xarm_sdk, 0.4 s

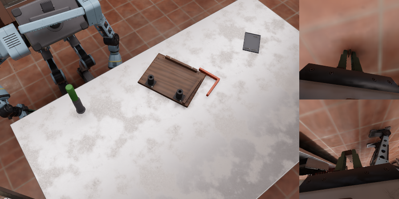R 302 -391 316, 0 58 -81, -100 0 0, 19. L 295 283 12, 0 0 -100, -44 -90 0, 14. Base. Camera 1417 -178 1961, -39 28 -88, 57 82 1
right.set_servo_cartesian([301.5, -390.8, 315.6, 179.7, 35.7, -90.3])
right.set_gripper_position(144)
left.set_servo_cartesian([295.2, 283.1, 12.0, -180.0, 0.0, -26.1])
left.set_gripper_position(107)
base.move(0.0, 0.0, 0.0)

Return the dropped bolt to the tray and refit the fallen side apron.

right.set_servo_cartesian([301.7, -390.7, 315.8, 179.7, 35.7, -90.3])
right.set_gripper_position(0)
left.set_servo_cartesian([295.0, 283.2, 12.0, -179.9, 0.0, -25.6])
left.set_gripper_position(0)
base.move(0.1, 0.1, 0.0)
